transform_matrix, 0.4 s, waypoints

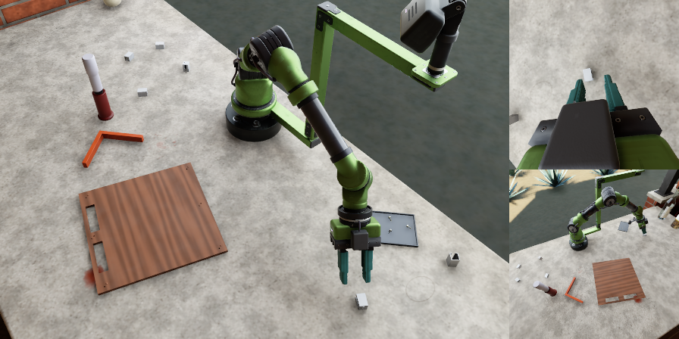R 176 578 72, 29 46 -84, 83 -55 -1, 38. Camera 659 857 970, -41 -54 -74, -79 61 0
matrix: 0.468 0.833 0.295 0.176 0.693 -0.553 0.463 0.578 0.549 -0.012 -0.836 0.072; gripper: 0.038

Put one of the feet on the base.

matrix: 0.437 0.847 0.302 0.167 0.696 -0.531 0.483 0.602 0.570 -0.001 -0.822 0.046
